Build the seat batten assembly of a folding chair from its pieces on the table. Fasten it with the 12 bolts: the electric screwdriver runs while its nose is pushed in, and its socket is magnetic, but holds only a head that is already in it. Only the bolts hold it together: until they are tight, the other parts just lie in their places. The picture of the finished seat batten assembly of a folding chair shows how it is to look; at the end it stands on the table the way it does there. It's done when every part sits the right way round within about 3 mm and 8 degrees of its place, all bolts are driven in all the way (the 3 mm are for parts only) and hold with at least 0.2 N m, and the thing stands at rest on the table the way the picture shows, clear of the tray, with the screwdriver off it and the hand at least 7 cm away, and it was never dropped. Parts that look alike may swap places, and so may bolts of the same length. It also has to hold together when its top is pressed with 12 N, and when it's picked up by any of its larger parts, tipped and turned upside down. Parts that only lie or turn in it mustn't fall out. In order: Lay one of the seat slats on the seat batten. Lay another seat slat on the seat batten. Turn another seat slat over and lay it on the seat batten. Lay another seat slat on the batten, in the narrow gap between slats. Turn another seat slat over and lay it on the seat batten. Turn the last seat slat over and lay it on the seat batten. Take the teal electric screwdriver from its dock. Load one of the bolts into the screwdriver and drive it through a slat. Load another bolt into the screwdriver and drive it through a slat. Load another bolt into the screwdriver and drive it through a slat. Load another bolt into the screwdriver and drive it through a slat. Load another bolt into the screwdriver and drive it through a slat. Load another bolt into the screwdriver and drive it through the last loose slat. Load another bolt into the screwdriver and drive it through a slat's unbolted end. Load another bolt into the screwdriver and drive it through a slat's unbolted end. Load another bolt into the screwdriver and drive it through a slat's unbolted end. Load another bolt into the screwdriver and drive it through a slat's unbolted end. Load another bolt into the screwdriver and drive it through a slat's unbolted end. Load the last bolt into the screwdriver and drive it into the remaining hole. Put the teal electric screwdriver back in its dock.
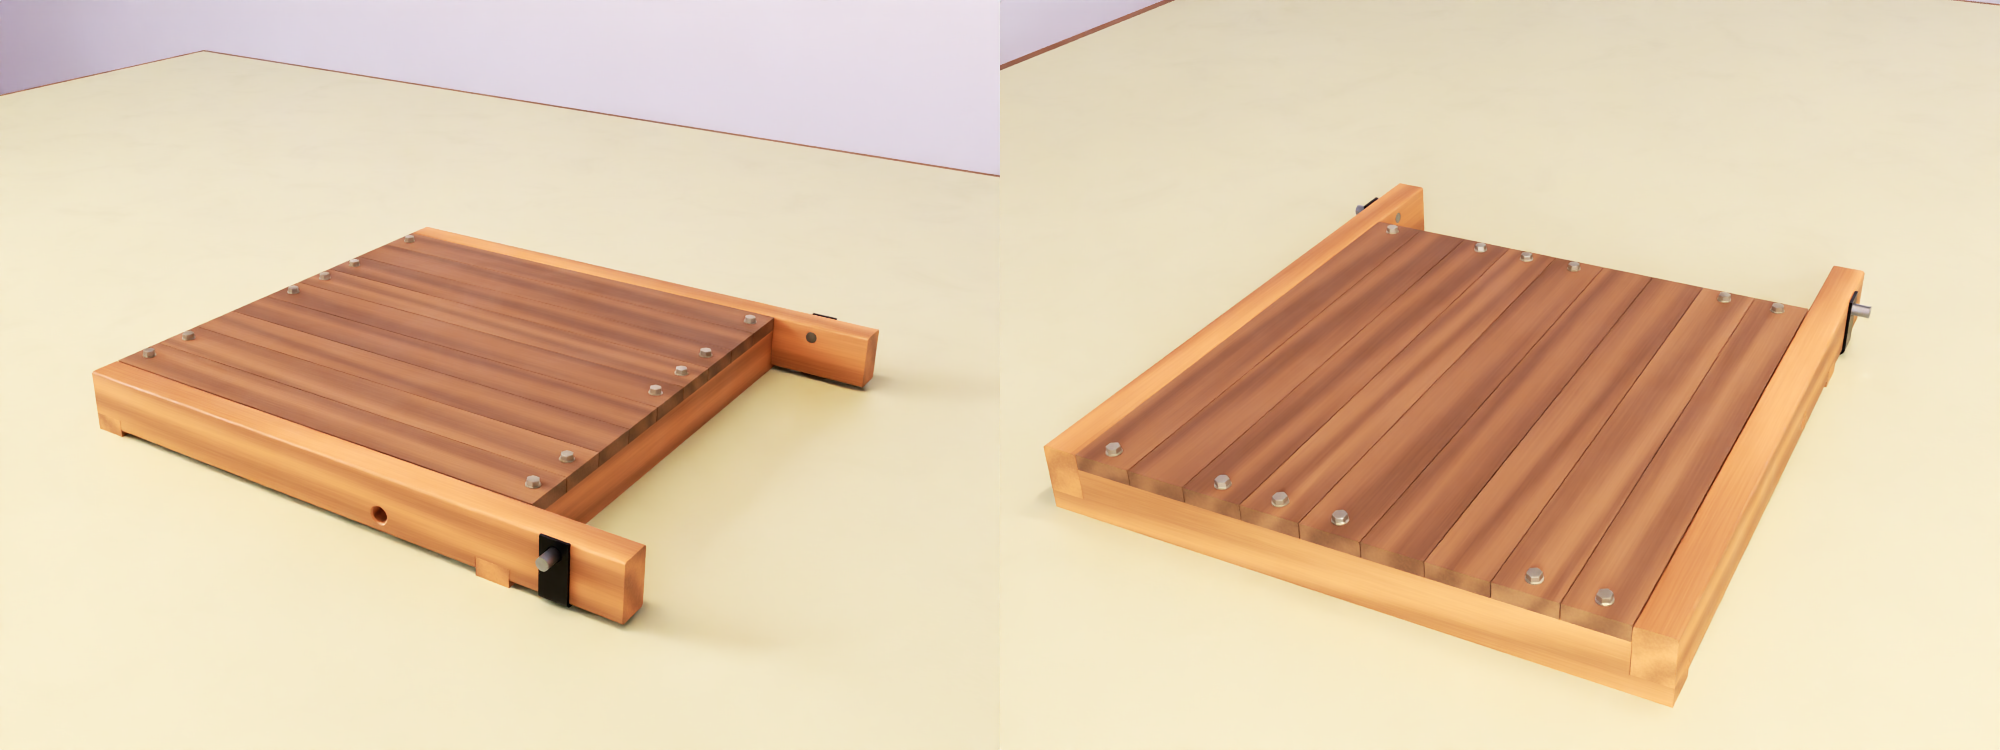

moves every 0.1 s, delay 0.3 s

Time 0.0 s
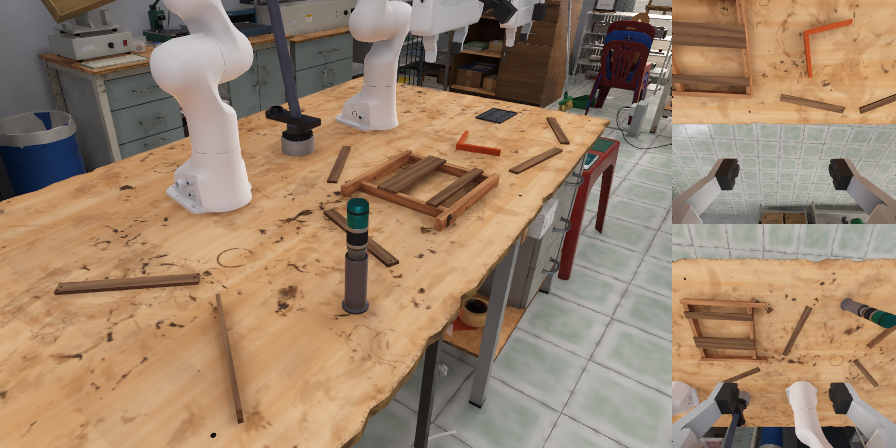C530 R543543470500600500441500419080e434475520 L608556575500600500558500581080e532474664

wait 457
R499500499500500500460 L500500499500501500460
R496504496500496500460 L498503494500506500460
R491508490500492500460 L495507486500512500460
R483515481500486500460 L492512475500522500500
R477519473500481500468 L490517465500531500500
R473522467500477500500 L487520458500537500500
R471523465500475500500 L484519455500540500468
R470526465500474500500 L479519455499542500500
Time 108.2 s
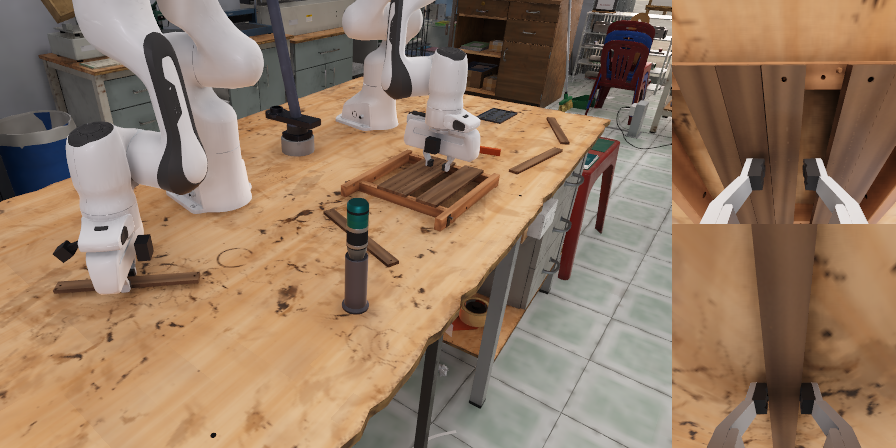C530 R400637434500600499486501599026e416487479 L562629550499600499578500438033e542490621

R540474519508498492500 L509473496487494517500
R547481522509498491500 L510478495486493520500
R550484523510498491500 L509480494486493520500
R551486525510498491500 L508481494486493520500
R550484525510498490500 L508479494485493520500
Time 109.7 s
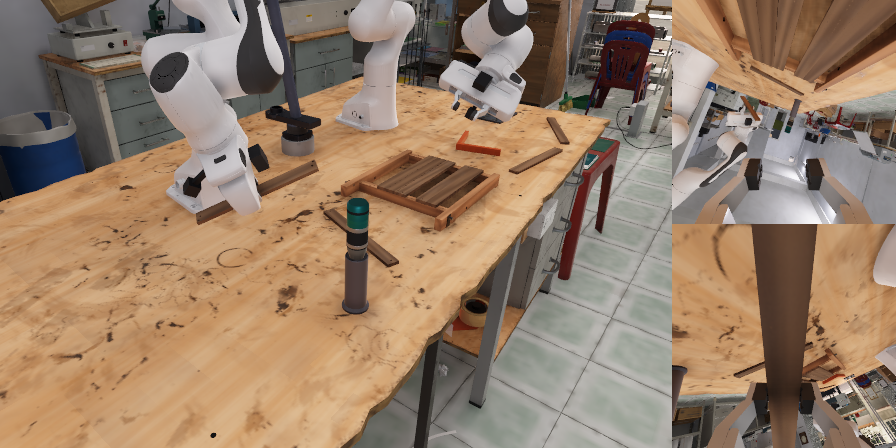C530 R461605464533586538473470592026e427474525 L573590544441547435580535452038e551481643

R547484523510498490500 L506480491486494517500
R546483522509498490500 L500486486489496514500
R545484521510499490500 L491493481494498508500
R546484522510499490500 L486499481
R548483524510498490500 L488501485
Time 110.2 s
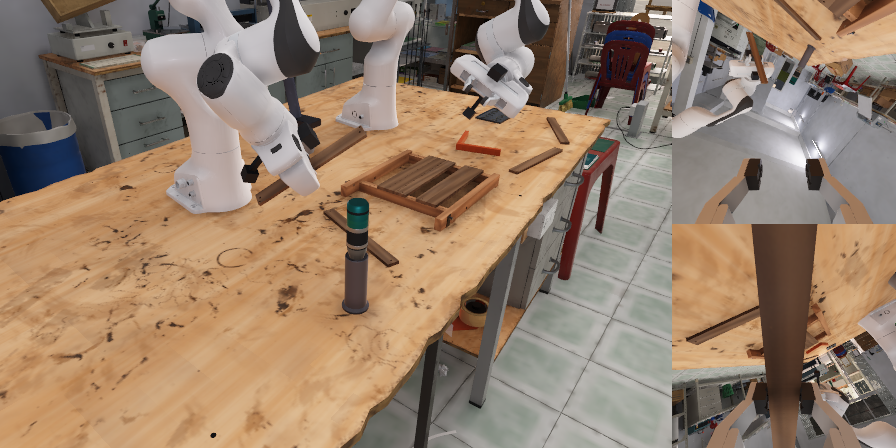C530 R486596476545572553465460585026e428474526 L578579541440508420572548451038e557483641

R549482526509498490500 L495501492
R548484526509499490500
R548486525510499490500 L499500499
R547485522510499490500
R548483521510499490500
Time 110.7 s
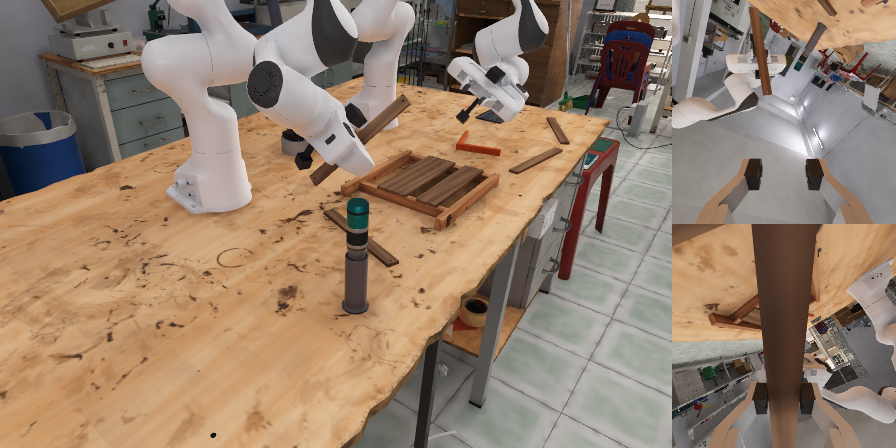C530 R510588489553555565455453576026e431474522 L574577533441500419570550449038e559485638

R548483523509499490500
R549484525509499491500
R549483524510499491500
R548482522510499491500
R546484521510499490500
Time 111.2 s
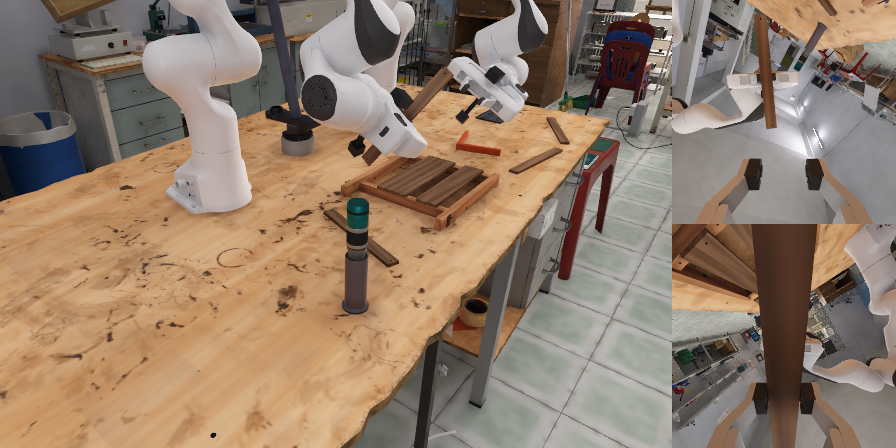C530 R534579501558534574444450566026e439476515 L573577533441500419570550449038e558485638

R545485520509499490500
R543487519509499491500
R539489518508499493500
R531494520505500495500
R523497518503501498500
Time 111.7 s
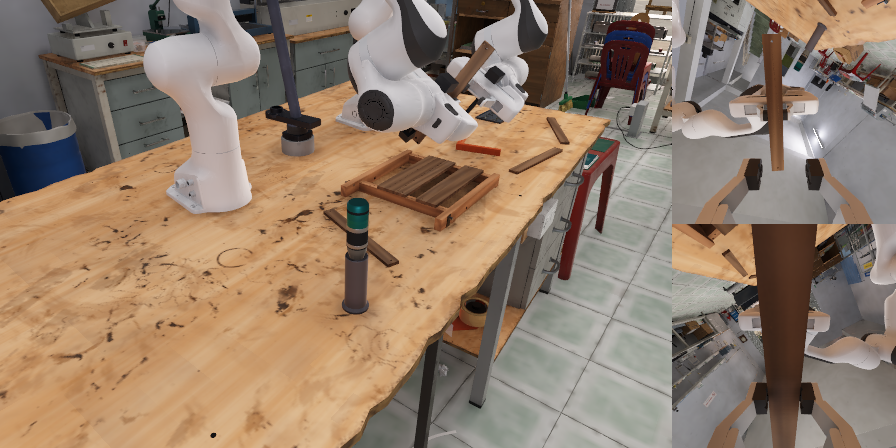C530 R558571513559512580434450556026e451480506 L573577533441500419570550449038e558485638

R515499515
R509500508
R504500504500500500500
hold
hold
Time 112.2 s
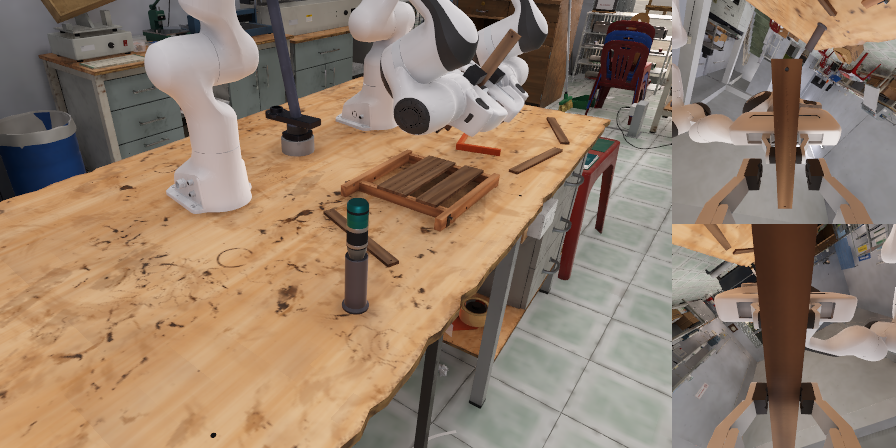C530 R573567522559501581430450551026e459484502 L573577533441500419570550449038e558485638

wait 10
L499500499
L496501494
L493501490
L490502486499500501500
L491502486
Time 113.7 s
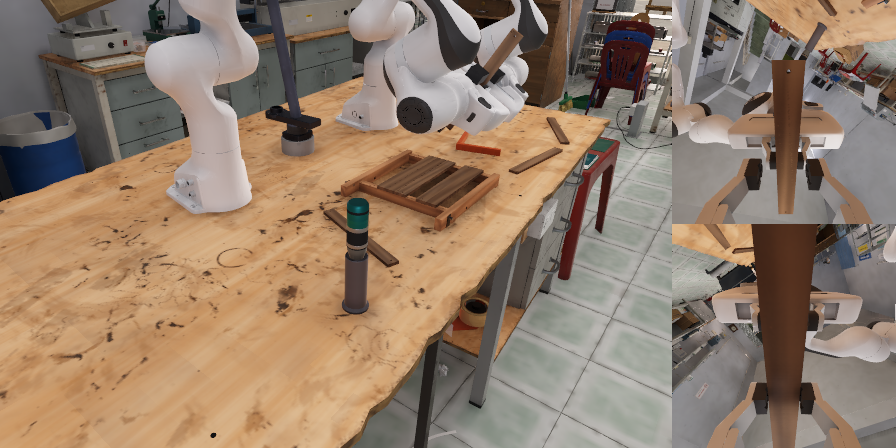C530 R574567523559501581430450551026e460484502 L573577533441500419570550449038e558485638

L493502489
L496499493
hold
hold
hold
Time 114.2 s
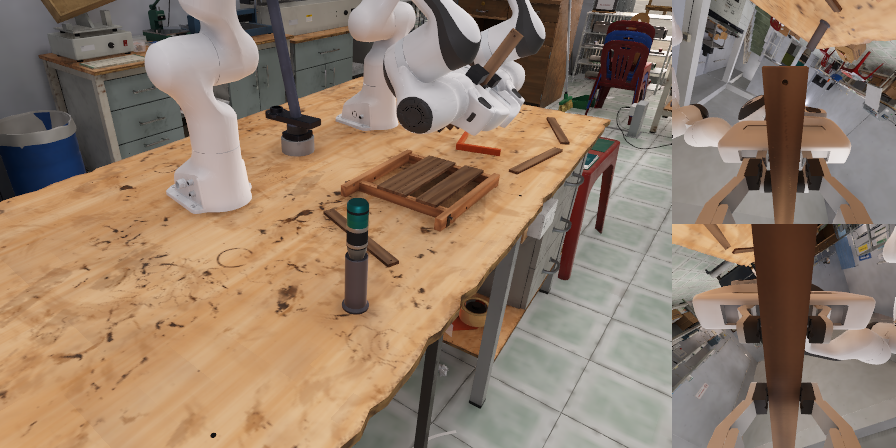C530 R574567523559501581430450551026e460484503 L569578527441498419569551449038e559487634

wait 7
L500500500500500500496
hold
L500500500500500500496
hold
L500500500500500500496
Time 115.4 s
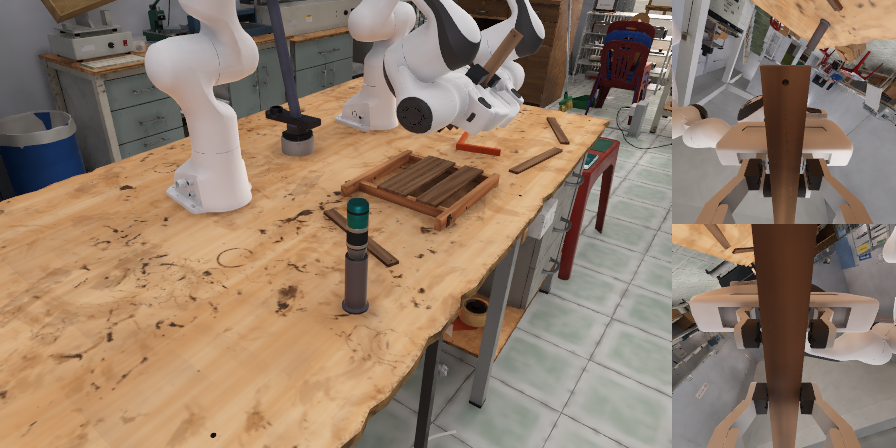C530 R574567523559501581430450551026e460484502 L569578526441499419569551449035e559487634

hold
L500500500500500500496
hold
hold
hold
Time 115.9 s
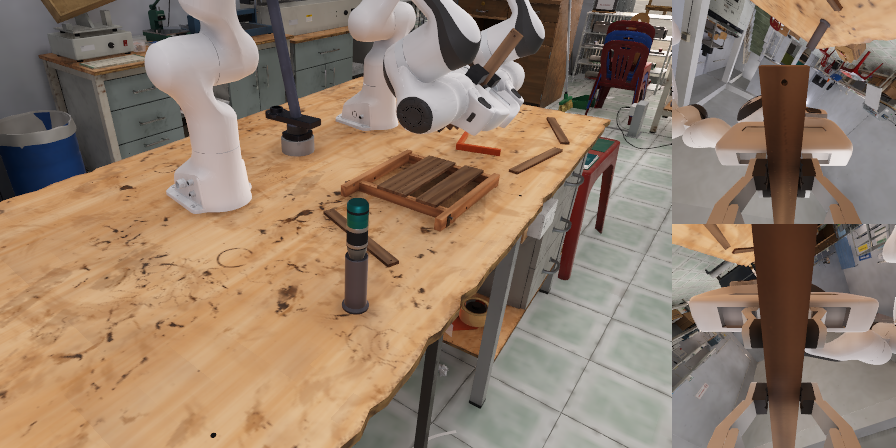C530 R574567523559501581430450551026e460484503 L569578526441499419569551449027e559487634

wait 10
R500500500500500500514
R500500500500500500512
hold
hold
hold
hold
hold
hold
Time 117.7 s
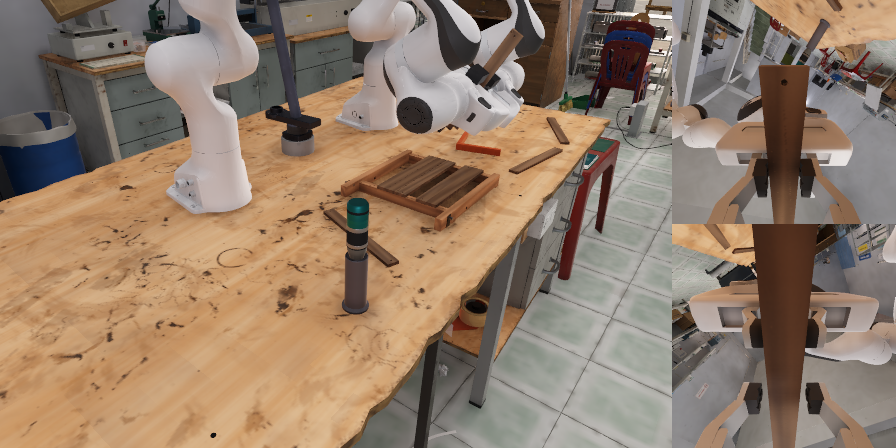C530 R574567523559501581430450551038e460484502 L569578526441499419569551449026e559487634

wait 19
R498500498 L501500502
R493500492 L505500508
R486500483499500499500 L508502514501501498500
R478502474497498499500 L506508520505503492500
R473506471493495498500 L499514523510505487500
R470515477486489497500 L491518522514506483500
R468522486480484496500 L484521519515507480500
R467524490477481495500 L481521518516507479500
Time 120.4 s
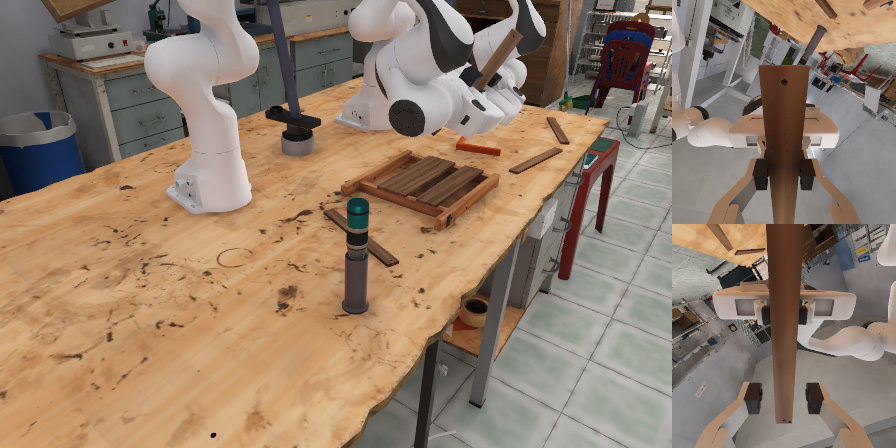C530 R569568516558502581430451552038e457483502 L571579531440503420571549449026e558486636

R467524491476481495500 L482521518516507479500
R467524492476481496500 L483520517516507479500
R467524492476481496500 L483520516516508479500
R468524491476481496500 L484520516516508478500
R469524489476482495500 L484520517516507478500
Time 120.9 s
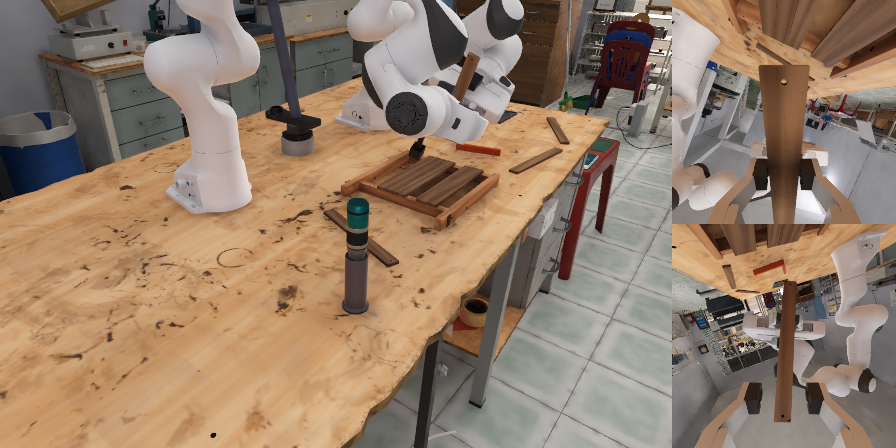C530 R552578508538527589414474544038e454482501 L564590542440543433580536452026e548480642

R469525490476482496500 L485520517516507478500
R469524490476481496500 L484521517516507479500
R470524490475481496500 L485521518516507479500
R470523488475482495500 L485520517516507479500
R472522489476482495500 L485519516515507479500
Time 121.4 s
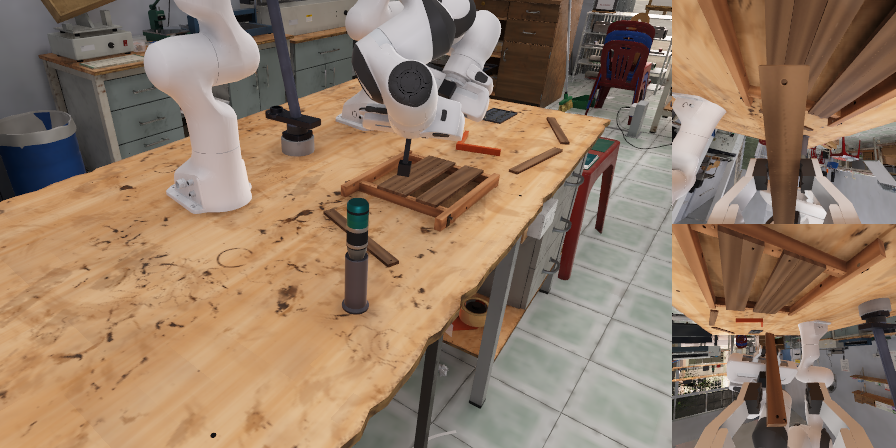C530 R535590503514560579402496520038e450480506 L556600551455579458584520449026e540478645

R473522489477483496500 L484520515514507481500
R473522489477483496500 L485526514512506483500
R471522488476482495500 L489531512509505486500
R471522488475482495500 L494533508506504492500
R472524487475482495500 L499529503
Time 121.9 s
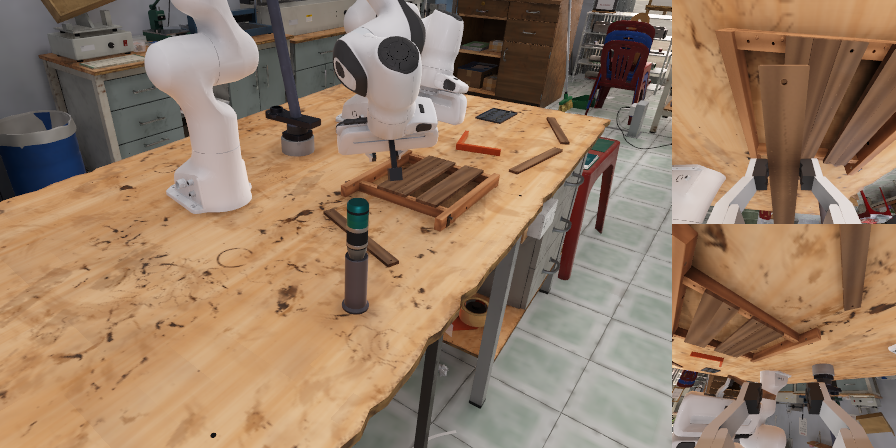C530 R520602497500586550401507487038e444477513 L549610559484598487581505442026e537478643

R473527489477483496500 L500522501
R476529492480485496500 L500514501
R485531497487491497500 L500506500
R494530500
R499523501499499499500
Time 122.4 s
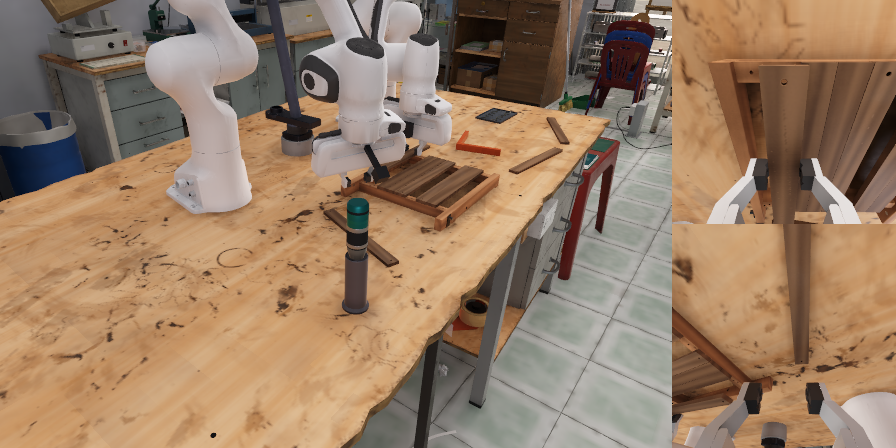C530 R506614490498599511411503455038e441476518 L546625563497600497578501438026e540484631

R499515501e513508479 L500500500
R499507501
R500503501500500500500
hold
hold
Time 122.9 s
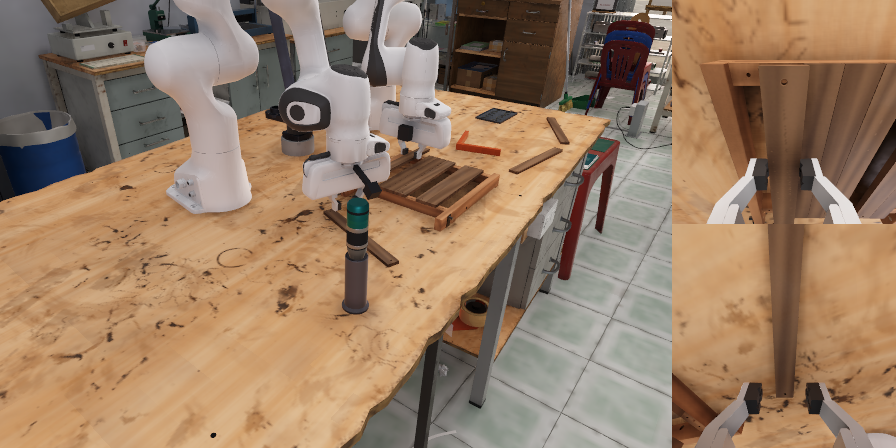C530 R502627489500600500415500447038e450480507 L546627563497600497578500438026e540485630

hold
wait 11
L500501500
L499504500500500499500
L499508501
L498508501501500499500
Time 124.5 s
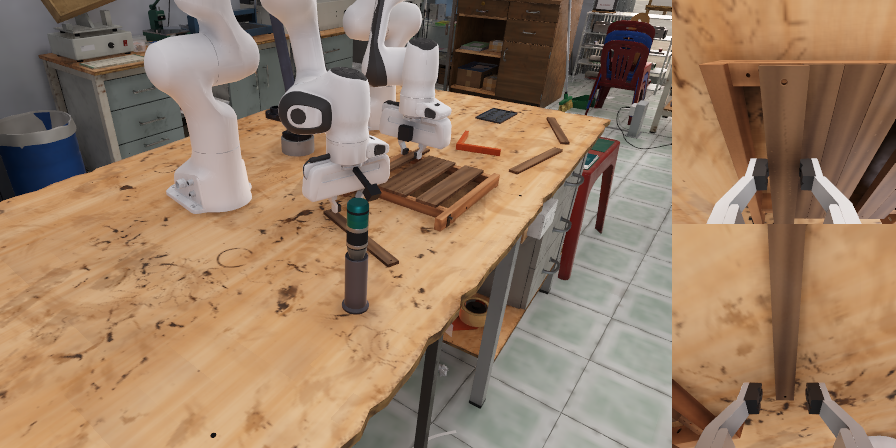C530 R502628489500600500415500447038e451480505 L546627563497600497578500438026e540485630

L499506500
L499503498501500499500
L500503499
L500502498
L502501499
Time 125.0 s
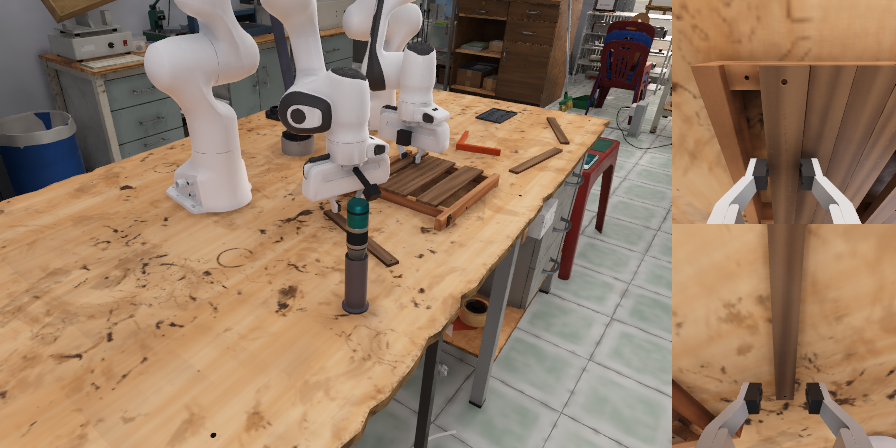C530 R502628489500600500415500447038e451480505 L546630563499600498579500438026e540486627

L501500499
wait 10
L500500501
hold
hold
hold
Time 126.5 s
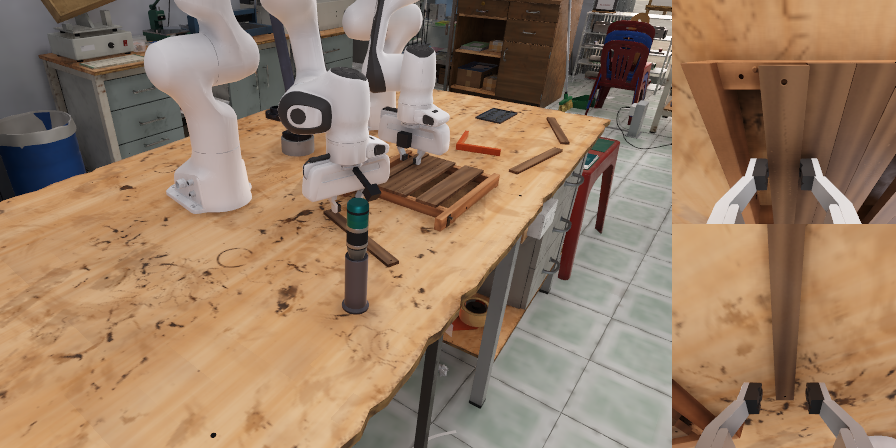C530 R502628489500600500415500447038e451480505 L546631563499600499578500438026e540487626

hold
hold
L500500500500500500514
L500500500500500500507
hold
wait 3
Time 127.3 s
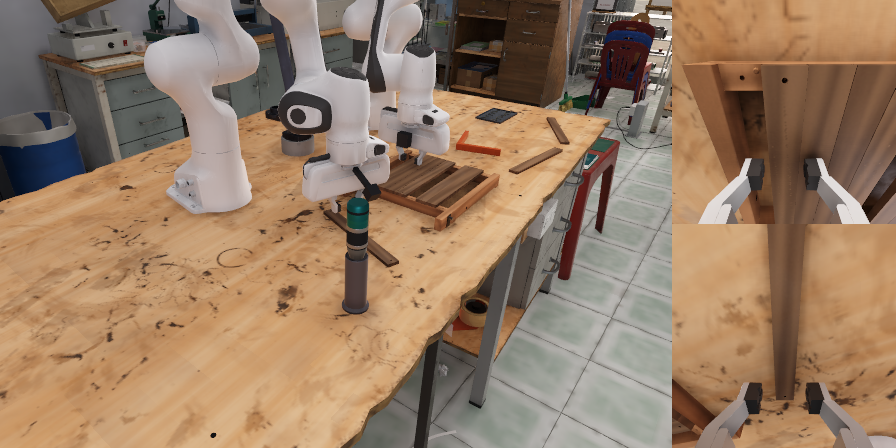C530 R502628489500600500415500447038e451480505 L546631563499600499578500438033e540487626

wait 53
R500503499
R500509499
R500516499
R500520499
R500520499
R499516500
R500510500
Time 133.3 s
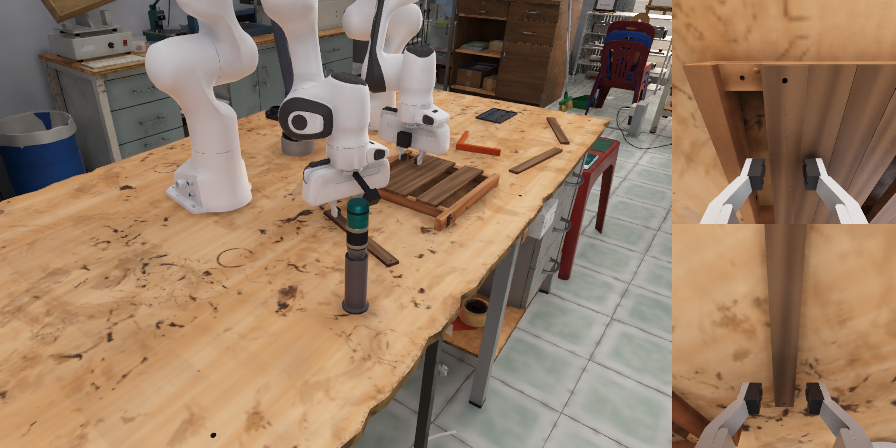C530 R502631489500600500415500447038e454482502 L546631563499600499578500438033e540487626

R500504500
hold
R500500500
hold
hold
